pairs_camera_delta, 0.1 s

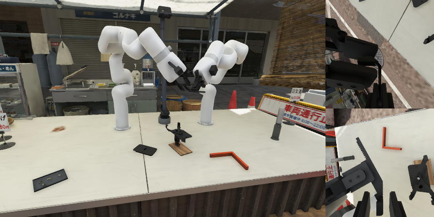R 97 -115 755, 62 71 32, -76 65 3, 28. L 156 -101 742, -47 81 -35, 51 58 64, 3. Camera 491, 2 -96 -29

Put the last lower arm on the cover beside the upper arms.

R: position x=+0 y=+0 z=+0 rotation rx=+0.0 ry=+0.0 rz=+0.0 grip=-28 | L: position x=+0 y=+0 z=+0 grip=-3
